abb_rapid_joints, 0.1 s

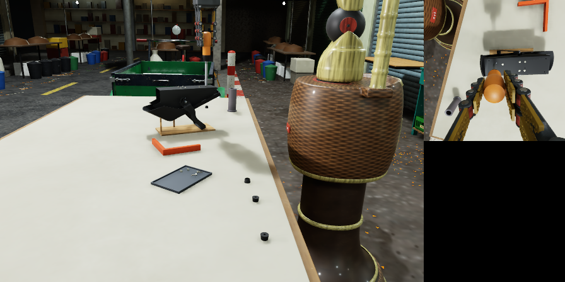R joints 9 0 23 100 0 57 56, 521 -79 347, -1 0 -100, 91 41 -1, 36. Torso joints 237. Base. Camera 461 1291 400, 2 -95 -31, -100 -3 1
MoveAbsJ [9.5,0.4,23.2,100.1,0.5,56.6,56.5], vmax, fine, tool0;
g_MoveTo 36.0;
Set_torso [236.9];
Set_base [0.0,0.0,0.0];

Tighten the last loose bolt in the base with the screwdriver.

MoveAbsJ [9.3,0.5,23.4,100.3,0.3,56.0,56.8], vmax, fine, tool0;
g_MoveTo 19.9;
Set_base [0.0,-0.1,0.0];
